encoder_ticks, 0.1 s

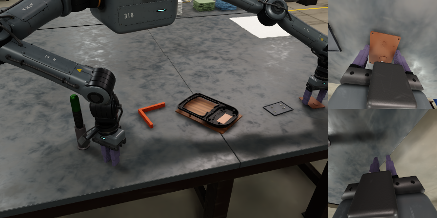R joints 79 57 -108 113 -68 -15 24, 381 -291 91, 0 0 -100, 86 51 0, 22. L joints 64 52 -121 22 -50 40 -115, 405 706 15, -2 -5 -100, 23 97 -5, 72. Torso joints 454. Base. Camera 1064 -496 758, -71 42 -56, 50 86 0
2951,2696,824,3338,1280,1873,2320,22,2771,2638,675,2297,1480,2500,737,72,454,0,0,2048

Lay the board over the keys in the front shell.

2951,2697,824,3338,1279,1872,2319,22,2769,2634,670,2293,1482,2509,740,68,453,0,0,2048
